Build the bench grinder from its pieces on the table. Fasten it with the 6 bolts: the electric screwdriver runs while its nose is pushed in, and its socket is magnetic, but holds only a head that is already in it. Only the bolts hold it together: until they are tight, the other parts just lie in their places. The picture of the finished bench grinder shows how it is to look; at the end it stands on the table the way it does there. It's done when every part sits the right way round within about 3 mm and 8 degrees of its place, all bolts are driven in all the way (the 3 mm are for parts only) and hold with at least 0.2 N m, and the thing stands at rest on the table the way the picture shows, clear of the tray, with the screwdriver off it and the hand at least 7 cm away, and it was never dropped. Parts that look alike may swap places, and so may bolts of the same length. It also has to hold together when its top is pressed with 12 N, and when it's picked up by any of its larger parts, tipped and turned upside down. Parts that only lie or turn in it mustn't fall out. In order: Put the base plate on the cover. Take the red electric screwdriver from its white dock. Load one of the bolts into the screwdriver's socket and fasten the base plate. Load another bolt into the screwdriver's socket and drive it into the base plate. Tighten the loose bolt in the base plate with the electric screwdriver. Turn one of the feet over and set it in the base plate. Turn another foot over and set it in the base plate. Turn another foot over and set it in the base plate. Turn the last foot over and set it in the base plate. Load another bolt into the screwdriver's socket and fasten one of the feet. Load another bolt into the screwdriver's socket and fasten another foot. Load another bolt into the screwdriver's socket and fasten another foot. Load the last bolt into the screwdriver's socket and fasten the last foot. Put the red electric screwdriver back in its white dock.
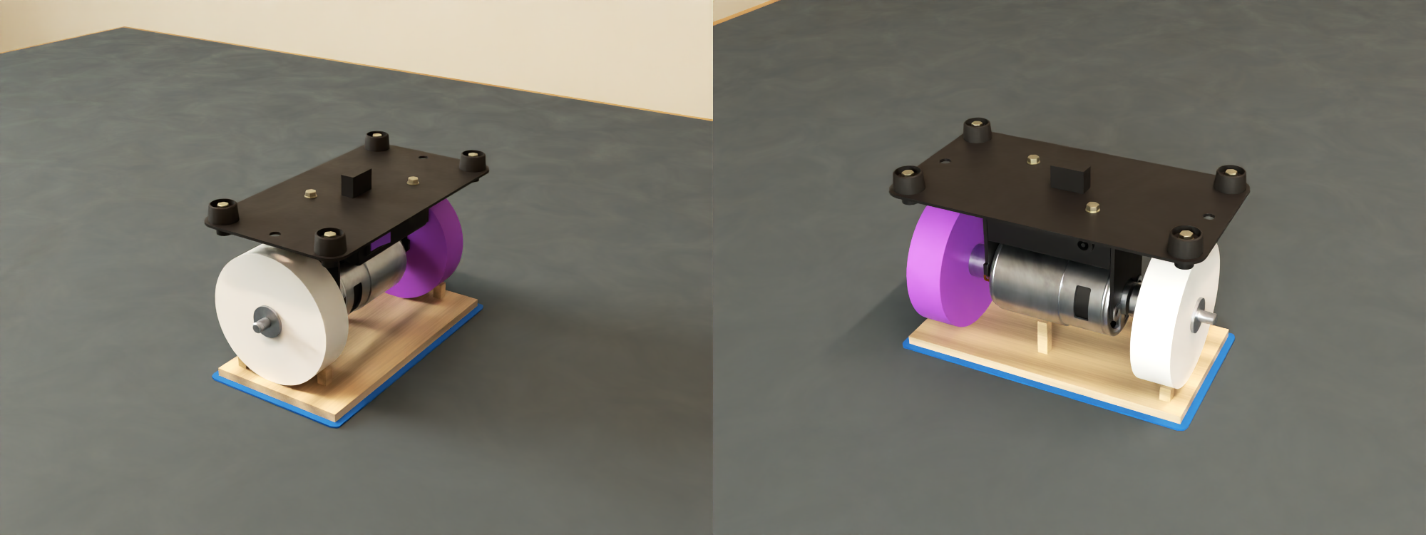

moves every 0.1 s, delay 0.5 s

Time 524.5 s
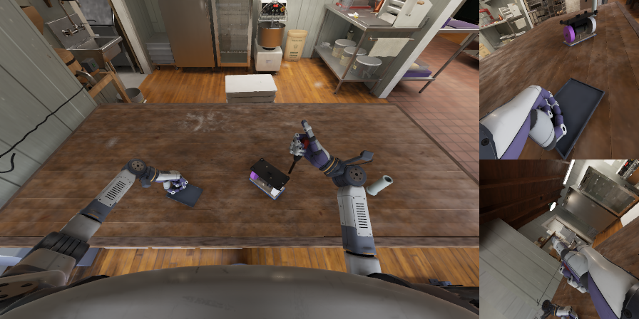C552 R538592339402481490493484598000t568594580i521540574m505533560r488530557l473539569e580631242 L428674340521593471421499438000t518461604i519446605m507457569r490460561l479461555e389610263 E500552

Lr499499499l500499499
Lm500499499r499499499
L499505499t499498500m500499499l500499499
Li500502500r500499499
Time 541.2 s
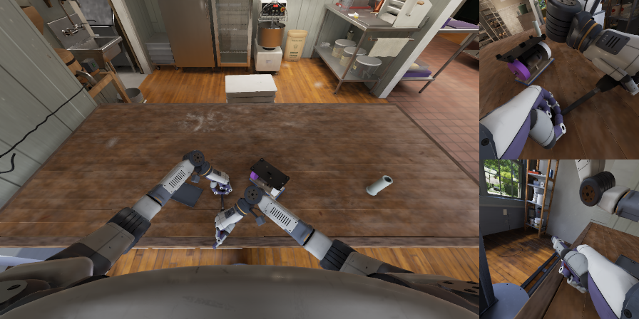C552 R483672285484586452406472480000t568594580i521540574m505533560r489530557l473539569e571630261 L479675335503593465400500491000t518460605i519447607m507455565r490458558l479459552e419618282 E500552

R501499499 Lt500499500i500501499m500500499l500500499
R501500498 Lt500501500i500499500l500500499
Lt500504500i500496500
Lt500505501i500495500
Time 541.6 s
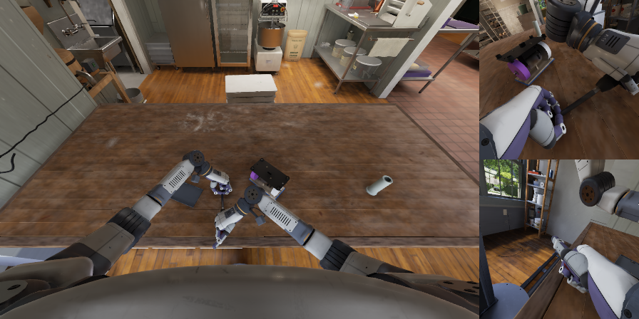C552 R483671285484586452406472481000t568594580i521540574m505533560r489530557l473539569e571630262 L479675335503594465400500491000t518460605i520447607m507456569r490459561l478460555e419618282 E500552

hold
hold
Lt500503502
Lt500503502i500499501
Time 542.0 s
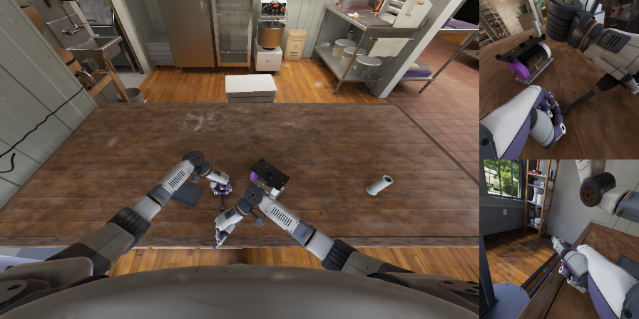C552 R483671285484586452406472481000t568594580i521540574m505533560r489530557l473539569e572630262 L479674335503593465400500491000t518460605i519446607m507456569r490459561l478460555e419618281 E500552

R500499499 Lt500504502
R500498497 L500501500i500499501
R501495492 L500499501t500503501
R501492487 L500496502
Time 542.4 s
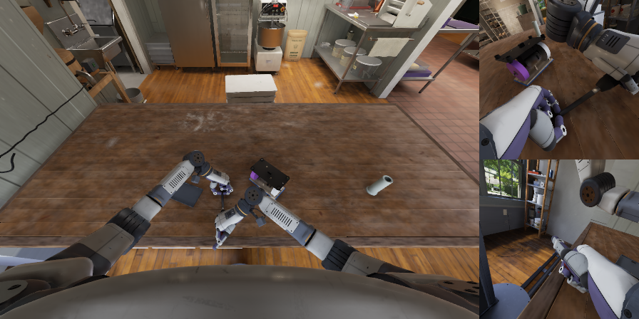C552 R484671285484586451406472481000t568594580i521540574m505533560r489530557l473539569e572630262 L479675334503593464400500491000t518463605i519442606m507456568r490459561l479460555e419619281 E500552

R502491485 L499494503t500502501
R502492487 L500492503t501500500i500499500m500500501r500500501l500500501
R502495492 Lt500499500i499499500m500500503r500500502l500500502
Lm500500504
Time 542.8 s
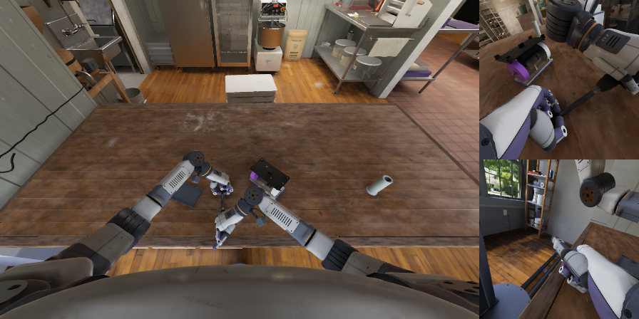C552 R484671284484586451406472481000t568594580i521540574m505533560r489530557l473539569e572630261 L479674334503593464400500491001t518465605i519442607m507456568r490459561l479460555e419619281 E500552

L499500500t499500500m499500504r500500502l500500502
Lr500500502l500500502
Lm500500502
Lm500500501r500501502l501501502
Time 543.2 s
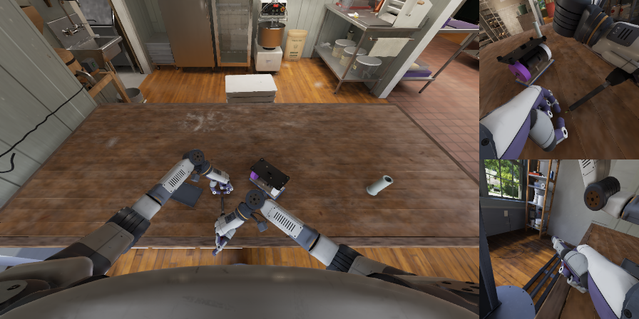C552 R484668279484586451406472481000t568594580i521540574m505533560r489530557l473539569e576630258 L479672335503593464400500492003t518467606i519441607m507456569r490459562l478460555e419618282 E500552

hold
hold
hold
hold
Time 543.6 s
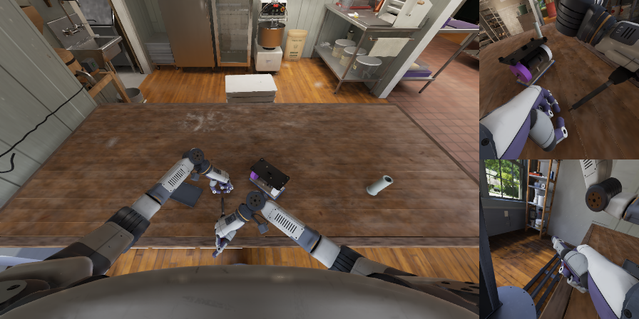C552 R484668278484586451406472481000t568594580i521540574m505533560r489530557l473539569e576630258 L479672335503593464400500491003t517466606i518440607m506457574r490459565l478460558e418618282 E500552

hold
hold
hold
hold
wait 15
